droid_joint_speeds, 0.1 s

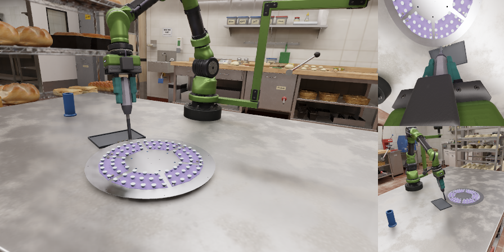R joints 25 20 6 105 -5 62 -102, 402 -104 129, 11 17 -98, 85 -53 0, 30. Camera 933 319 263, -88 -36 -30, -39 92 5

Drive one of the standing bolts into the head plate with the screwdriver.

[-0.01, -0.03, 0.00, 0.07, 0.02, -0.05, 0.01, 0.99]
